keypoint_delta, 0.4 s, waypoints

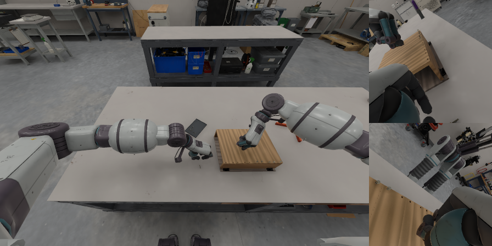R 289 582 341, -38 91 15, -41 -2 -91, 0, tips 47 79 126, 30 52 79, 8 50 81. L 91 662 294, 5 100 1, -100 5 -9, 0, tips 24 -44 133, 27 -73 135, 9 -55 93. Base. Head 0 50. Camera 712, 0 77 64, 100 0 0

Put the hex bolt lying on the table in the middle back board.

R500500500500500500500500500t500501500i500500501m500500500 L498506502498501498498501498t500501500i500500500m500500499
